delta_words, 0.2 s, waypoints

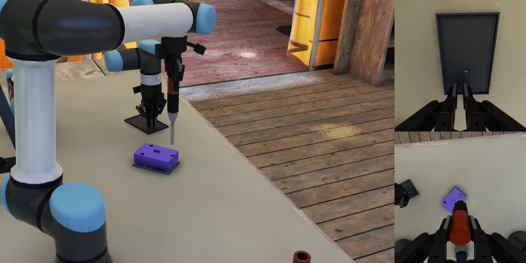R -47 578 1455, 1 100 0, 34 0 -94, 32. L -132 837 1722, 2 100 -2, 73 0 69, 10. Camera 876, 2 45 89, 100 -4 0

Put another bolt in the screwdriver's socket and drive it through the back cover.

R up 1 close 10 L down 6 tipaway 0
